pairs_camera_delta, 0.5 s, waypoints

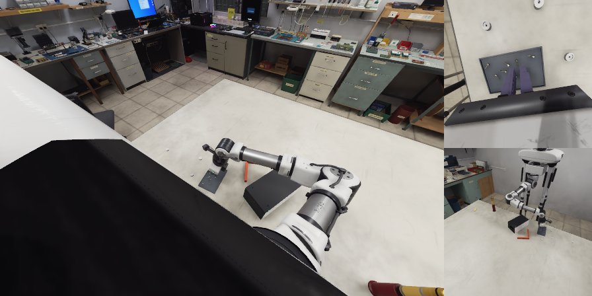R -43 119 773, -26 53 81, 41 -70 58, 10. Base. Head 35 50. Camera 711, 0 -64 -77

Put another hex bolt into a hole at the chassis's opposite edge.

position x=-23 y=+5 z=+21 rotation rx=+0.0 ry=+0.3 rz=+0.4 grip=+10 | head pan=-0.1 tilt=+0.0
